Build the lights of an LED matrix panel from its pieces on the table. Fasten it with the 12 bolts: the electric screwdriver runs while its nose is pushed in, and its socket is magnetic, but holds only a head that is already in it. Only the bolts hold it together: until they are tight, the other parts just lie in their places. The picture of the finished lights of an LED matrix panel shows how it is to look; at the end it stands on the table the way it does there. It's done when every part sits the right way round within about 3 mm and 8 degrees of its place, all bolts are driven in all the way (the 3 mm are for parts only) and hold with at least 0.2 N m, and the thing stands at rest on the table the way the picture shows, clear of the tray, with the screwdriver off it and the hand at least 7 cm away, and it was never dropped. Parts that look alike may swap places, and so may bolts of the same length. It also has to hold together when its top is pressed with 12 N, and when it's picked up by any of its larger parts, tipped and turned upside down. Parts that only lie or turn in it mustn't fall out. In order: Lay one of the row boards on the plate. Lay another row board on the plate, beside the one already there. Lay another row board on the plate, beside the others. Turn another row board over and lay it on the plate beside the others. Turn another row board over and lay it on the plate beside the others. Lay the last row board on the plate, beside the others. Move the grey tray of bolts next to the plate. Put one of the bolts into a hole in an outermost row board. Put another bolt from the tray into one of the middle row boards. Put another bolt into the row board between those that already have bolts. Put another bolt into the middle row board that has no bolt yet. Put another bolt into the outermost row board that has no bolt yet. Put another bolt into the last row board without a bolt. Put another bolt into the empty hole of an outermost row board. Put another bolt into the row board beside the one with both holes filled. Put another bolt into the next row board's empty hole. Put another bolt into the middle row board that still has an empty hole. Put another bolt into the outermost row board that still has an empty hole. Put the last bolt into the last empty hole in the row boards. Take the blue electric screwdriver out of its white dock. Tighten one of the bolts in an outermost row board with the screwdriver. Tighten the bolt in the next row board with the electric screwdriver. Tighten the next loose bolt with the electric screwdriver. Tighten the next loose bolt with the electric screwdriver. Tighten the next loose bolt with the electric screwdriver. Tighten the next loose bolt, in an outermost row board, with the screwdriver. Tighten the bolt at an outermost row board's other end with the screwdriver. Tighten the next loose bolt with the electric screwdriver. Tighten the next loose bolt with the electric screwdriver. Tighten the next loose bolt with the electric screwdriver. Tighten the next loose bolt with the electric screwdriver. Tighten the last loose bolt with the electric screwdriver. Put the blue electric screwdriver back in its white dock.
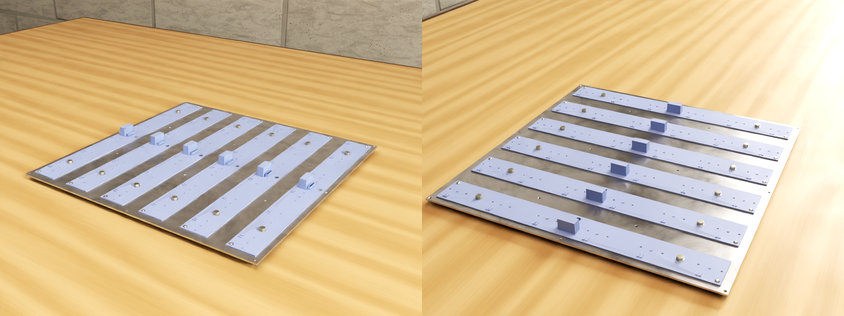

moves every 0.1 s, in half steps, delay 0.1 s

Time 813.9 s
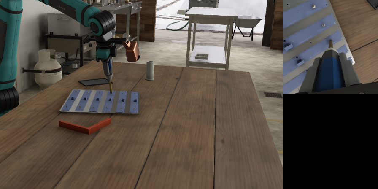C517 R466600651508591541520459589031

R496478500496500500500
R495472507494500500500
R489470513489500502500
R483470522480500503500
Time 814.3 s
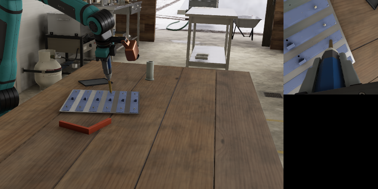C517 R466598650508592540520460589031

R476474530472500507500
R472476534466500506500
R471480538463500508500
R472484536461500507500
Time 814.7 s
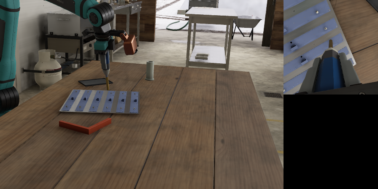C517 R463594654505596527521473594031

R475488538463500508500
R479490535470500506500
R484494526477500504500
hold
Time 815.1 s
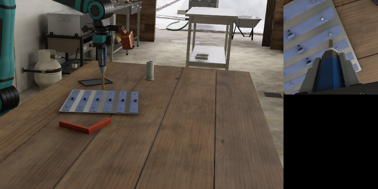C517 R459593659501600507522493597031

R493496508493500502500
hold
hold
hold
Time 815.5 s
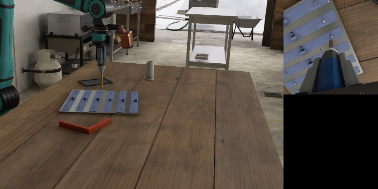C517 R457593661499600501522499598031

hold
R499496502
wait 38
R498498510495500502500
R499500519488500504500
R500502528483500506500
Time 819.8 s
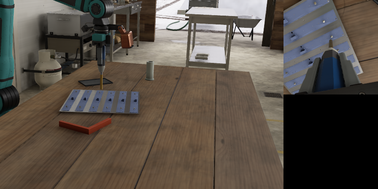C517 R458593661499600501522499598031

R500504530481500506500
R500506530482500508500
R498506529483500506500
R498508523487500506500
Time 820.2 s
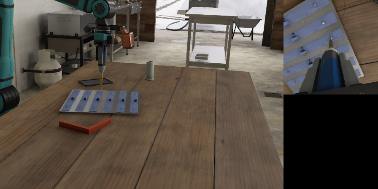C517 R458594665496600492522509597031

R497508514
R498508506
R497506501
R497504501
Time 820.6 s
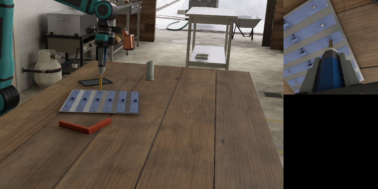C517 R458596668493599485521516596031

R496500499
hold
R497500497
hold
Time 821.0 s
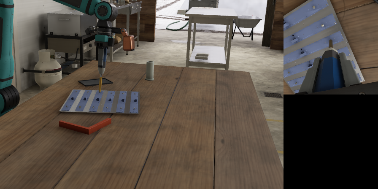C517 R457597668493599485521516596031

R497500497
R497498497
R495498496
R496498494503500499500
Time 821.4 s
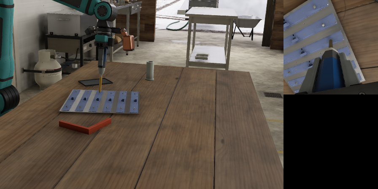C517 R457597667493599485521516596031

R495496492510500497500
R492496486515500495500
R489496483518500492500
R489498483518500492500
